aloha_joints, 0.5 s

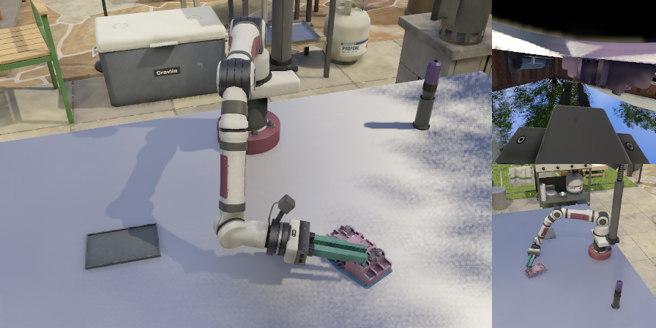R joints 20 78 75 61 98 -4, 524 69 59, 40 91 -12, -92 40 -2, 10. Camera 1089 -298 744, -78 21 -59, 27 96 -1
[0.343, 1.355, 1.317, 1.057, 1.718, -0.070, 0.13]

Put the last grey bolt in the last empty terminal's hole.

[0.343, 1.371, 1.303, 1.058, 1.718, -0.072, 0.08]
